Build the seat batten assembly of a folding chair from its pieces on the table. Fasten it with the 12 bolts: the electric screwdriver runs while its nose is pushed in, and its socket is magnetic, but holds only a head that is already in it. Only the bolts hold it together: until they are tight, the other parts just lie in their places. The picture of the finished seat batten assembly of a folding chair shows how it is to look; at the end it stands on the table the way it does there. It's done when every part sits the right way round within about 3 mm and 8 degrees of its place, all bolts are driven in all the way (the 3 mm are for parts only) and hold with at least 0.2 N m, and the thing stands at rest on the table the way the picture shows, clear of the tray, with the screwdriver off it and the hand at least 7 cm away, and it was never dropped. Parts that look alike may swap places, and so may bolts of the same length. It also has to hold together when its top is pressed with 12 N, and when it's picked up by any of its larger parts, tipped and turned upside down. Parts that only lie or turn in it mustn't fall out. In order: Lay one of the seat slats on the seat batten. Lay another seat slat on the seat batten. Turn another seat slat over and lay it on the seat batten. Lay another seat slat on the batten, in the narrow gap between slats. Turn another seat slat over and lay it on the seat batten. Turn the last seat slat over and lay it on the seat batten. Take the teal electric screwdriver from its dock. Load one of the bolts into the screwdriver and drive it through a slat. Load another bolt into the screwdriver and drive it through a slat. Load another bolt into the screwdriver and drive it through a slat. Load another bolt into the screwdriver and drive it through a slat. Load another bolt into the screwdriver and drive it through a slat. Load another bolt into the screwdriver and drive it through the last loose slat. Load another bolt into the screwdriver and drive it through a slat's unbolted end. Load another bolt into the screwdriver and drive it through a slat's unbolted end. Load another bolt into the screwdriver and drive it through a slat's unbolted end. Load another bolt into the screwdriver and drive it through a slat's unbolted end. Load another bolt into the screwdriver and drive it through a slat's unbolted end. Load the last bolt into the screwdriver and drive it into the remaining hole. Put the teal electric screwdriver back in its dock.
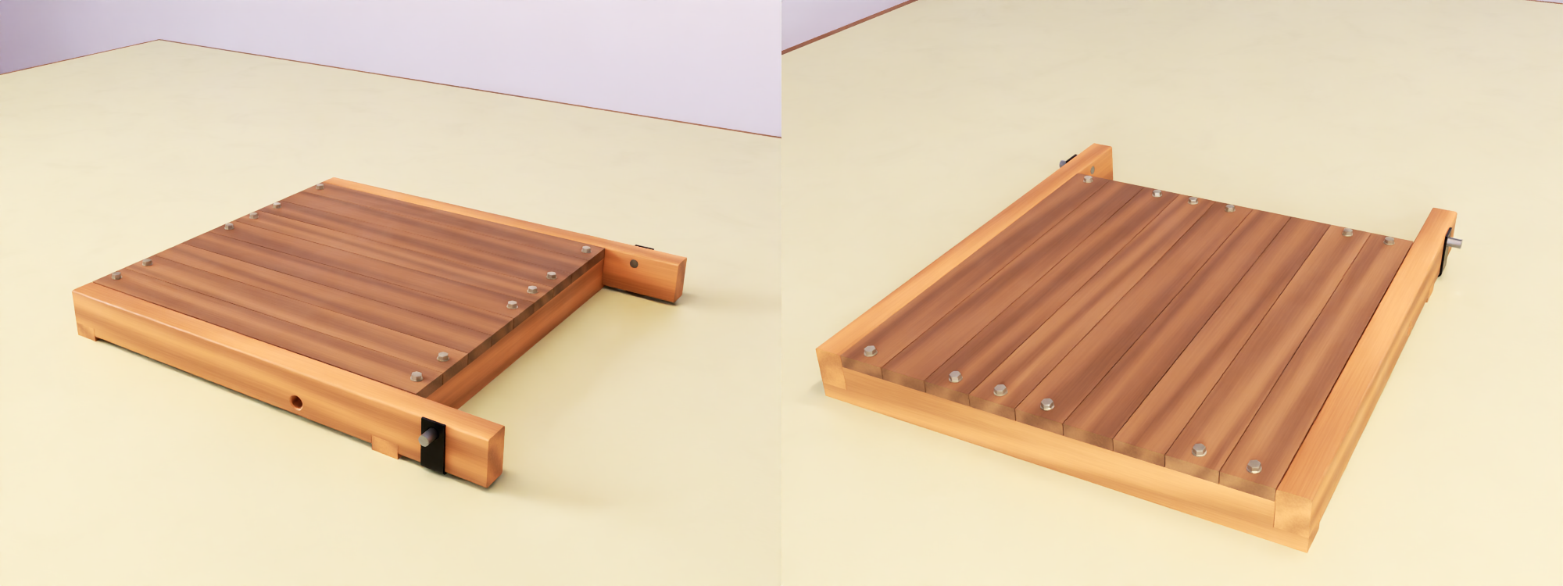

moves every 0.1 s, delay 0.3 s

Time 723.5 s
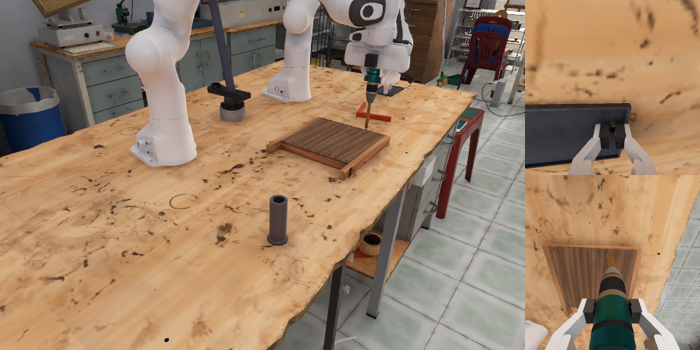C530 R584589556500600500581500442036e478493522 L635638676492599489443486419006e581492663

hold
hold
R500500500
R500502500 L501500501
R499503500 L502500501
R499504500 L502500502502500499500
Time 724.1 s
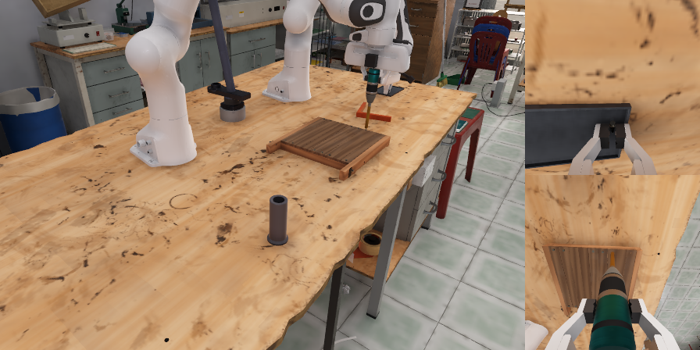C530 R584589556500600500581500442036e478493522 L635638676492599489443486419007e581492663

R500504500 L502500502504500497500e500501491
R501506500 L502500502506500496500
R501507500 L502500502507500496500
L501500502506500496500e500502488
L500500501504500496500
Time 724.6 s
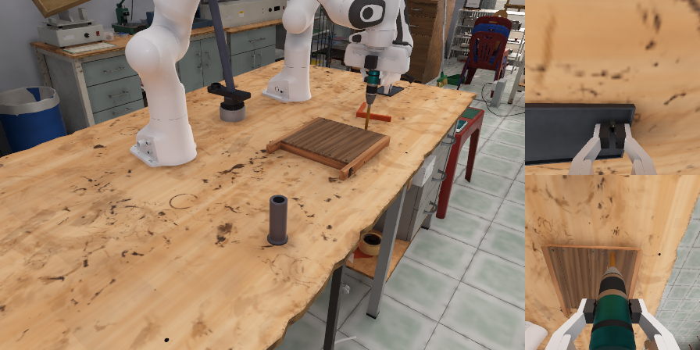C530 R584591556500600500581500442036e479494522 L636638677494600492443490418007e581492661

L500500500
L500500500501500500515
R500505500 L500500500501500500504
L500500500
R499505500 L500500500500500500500
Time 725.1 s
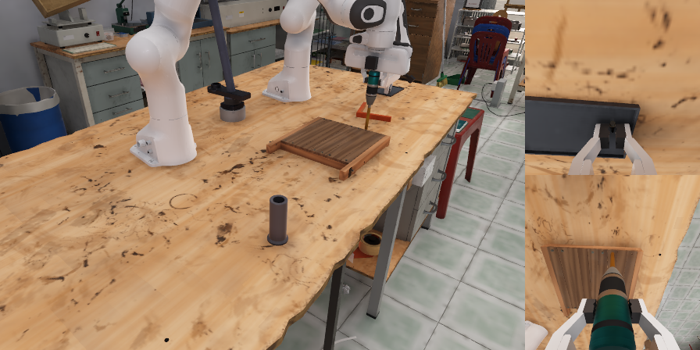C530 R584591556499600500581500442036e479494522 L636638678500600500443500418007e581492657

R499505500
hold
R500505499
L498500502
L496501503e500501496
